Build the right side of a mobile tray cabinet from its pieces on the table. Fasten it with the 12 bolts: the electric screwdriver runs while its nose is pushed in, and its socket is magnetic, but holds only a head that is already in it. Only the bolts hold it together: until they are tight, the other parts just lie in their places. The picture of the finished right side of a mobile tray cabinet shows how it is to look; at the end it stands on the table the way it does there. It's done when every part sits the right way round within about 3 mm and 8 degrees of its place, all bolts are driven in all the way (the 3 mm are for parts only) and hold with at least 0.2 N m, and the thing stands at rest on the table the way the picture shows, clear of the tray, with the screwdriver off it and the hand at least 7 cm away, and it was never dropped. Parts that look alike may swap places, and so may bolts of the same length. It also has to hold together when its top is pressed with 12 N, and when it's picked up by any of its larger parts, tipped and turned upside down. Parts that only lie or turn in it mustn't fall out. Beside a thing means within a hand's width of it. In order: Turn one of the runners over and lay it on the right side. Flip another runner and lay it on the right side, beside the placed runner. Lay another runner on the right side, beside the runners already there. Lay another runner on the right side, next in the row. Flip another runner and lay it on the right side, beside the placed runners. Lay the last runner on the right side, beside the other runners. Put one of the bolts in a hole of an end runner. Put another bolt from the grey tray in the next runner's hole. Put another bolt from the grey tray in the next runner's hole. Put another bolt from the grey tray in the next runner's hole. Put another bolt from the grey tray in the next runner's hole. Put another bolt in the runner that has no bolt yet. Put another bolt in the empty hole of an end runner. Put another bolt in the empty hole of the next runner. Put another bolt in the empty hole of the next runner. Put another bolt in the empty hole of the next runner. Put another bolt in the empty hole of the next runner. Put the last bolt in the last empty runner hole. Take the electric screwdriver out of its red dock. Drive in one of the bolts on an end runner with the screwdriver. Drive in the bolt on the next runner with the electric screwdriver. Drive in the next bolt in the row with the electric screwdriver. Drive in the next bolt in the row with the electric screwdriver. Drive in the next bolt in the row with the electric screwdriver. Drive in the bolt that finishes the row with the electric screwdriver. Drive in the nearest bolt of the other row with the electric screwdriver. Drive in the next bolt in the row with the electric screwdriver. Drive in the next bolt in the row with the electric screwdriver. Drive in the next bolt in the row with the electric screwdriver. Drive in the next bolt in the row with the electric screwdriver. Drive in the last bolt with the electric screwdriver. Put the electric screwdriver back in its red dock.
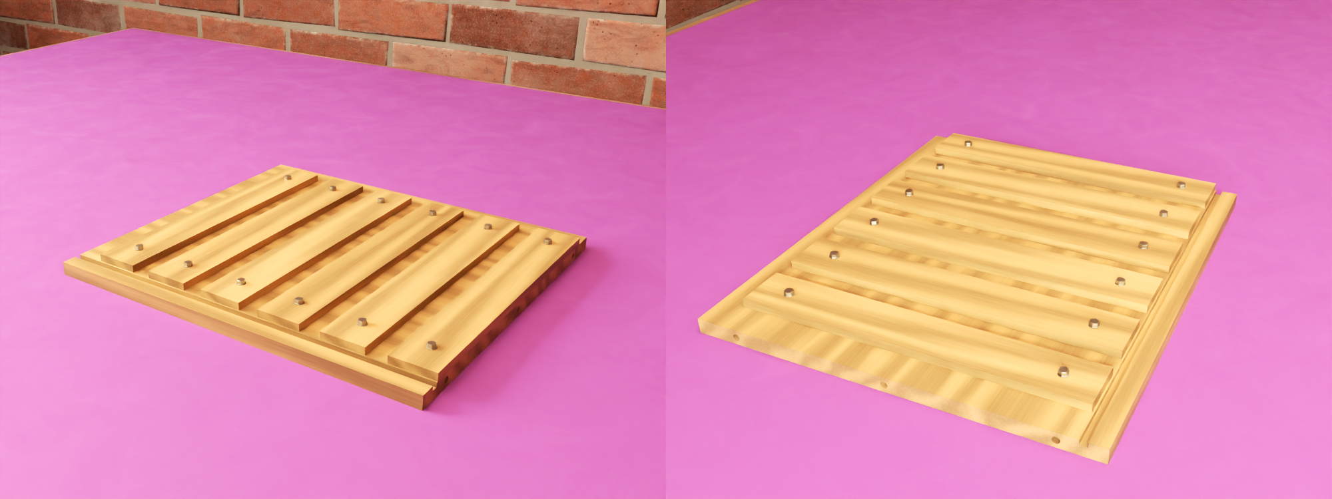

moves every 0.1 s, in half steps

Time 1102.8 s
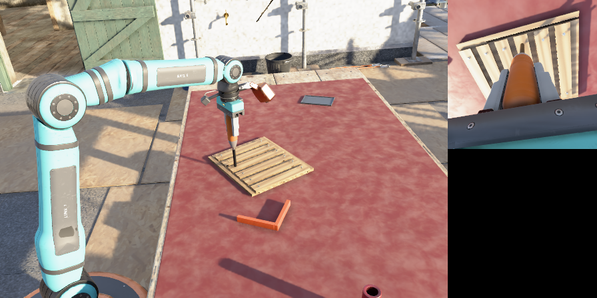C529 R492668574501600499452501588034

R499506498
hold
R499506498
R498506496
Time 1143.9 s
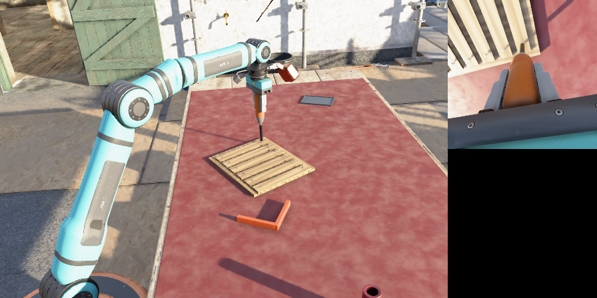C529 R520667618501600500452501588034

R499508498
R498508496
hold
R498508496
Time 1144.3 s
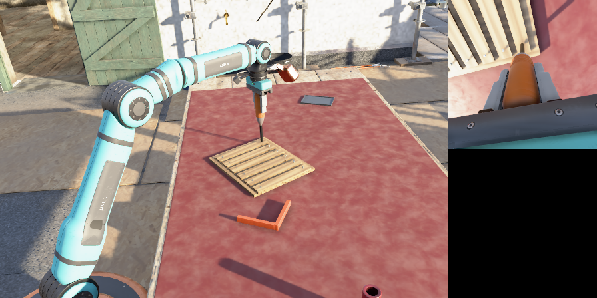C529 R520668619501600500452501588034

hold
hold
R499506498
hold
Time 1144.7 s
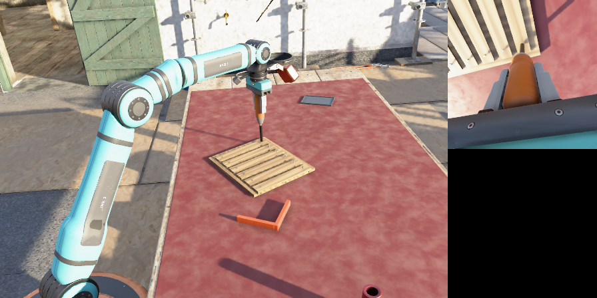C529 R520668619501600500452501588034

hold
hold
hold
hold
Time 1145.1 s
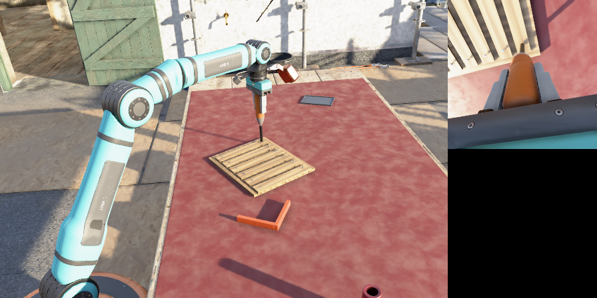C529 R520668619501600499452501588034

hold
hold
R498508496
hold
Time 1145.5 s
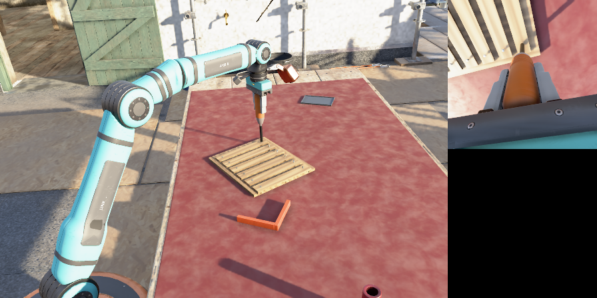C529 R520669619501600499452501588034

R498510496
hold
R499510498
hold
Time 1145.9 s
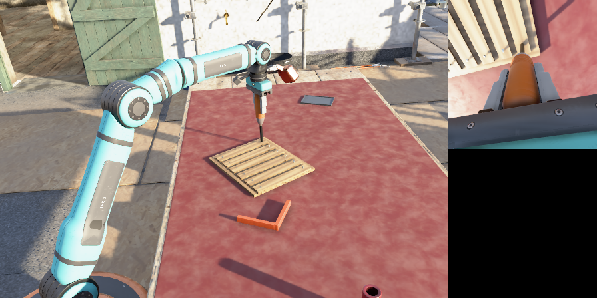C529 R520669618502600500452501588034

hold
R499510498
hold
hold
